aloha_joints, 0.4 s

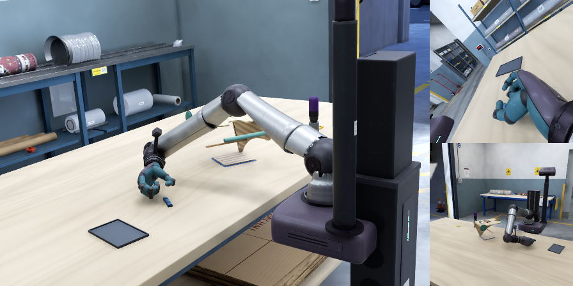R joints 11 70 28 58 35 103 -47, 497 173 51, -94 19 -28, 20 98 0, 15, tips 17 26 106, 17 68 107, 7 43 74, -10 40 66, -21 39 59. Torso joints 498. Base. Camera -556 1250 622, 60 -75 -28, -79 -60 -6
[0.195, 1.214, 0.486, 1.007, 0.615, 1.797, -0.814, 0.16, 0.017, 0.026, 0.106, 0.017, 0.068, 0.107, 0.007, 0.043, 0.074, -0.010, 0.040, 0.066, -0.021, 0.039, 0.059, 0.498, 0.000, 0.000, 0.000]

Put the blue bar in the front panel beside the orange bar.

[0.201, 1.006, 0.456, 1.160, 0.539, 1.595, -1.017, 0.16, 0.017, 0.026, 0.106, 0.017, 0.068, 0.107, 0.007, 0.043, 0.074, -0.010, 0.040, 0.066, -0.021, 0.039, 0.060, 0.499, 0.000, 0.000, 0.000]
